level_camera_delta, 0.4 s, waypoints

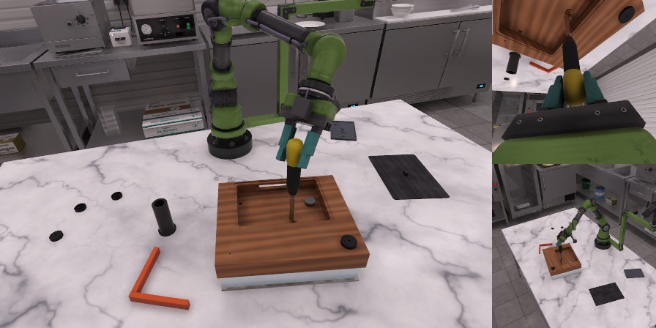R 76 336 481, -35 82 -46, 80 0 -60, 38. Camera 592, -3 58 81, 100 5 0

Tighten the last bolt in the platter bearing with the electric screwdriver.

R500502501500500500462
